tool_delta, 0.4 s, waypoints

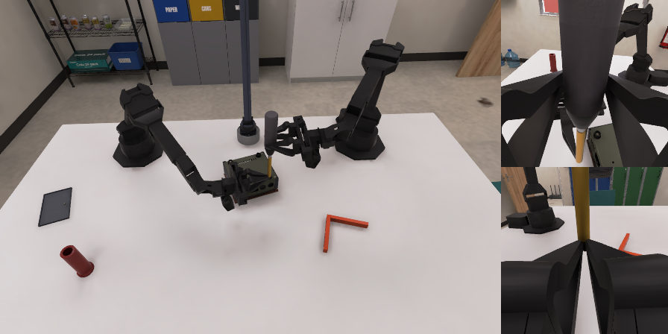R 33 653 589, 96 10 25, 25 -1 -97, 2. L 40 504 591, -99 10 -6, -6 -1 100, 35. Camera 810, -2 71 70, 100 2 0

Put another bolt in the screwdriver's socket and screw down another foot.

R499500500501499500515 L499500499500500500490
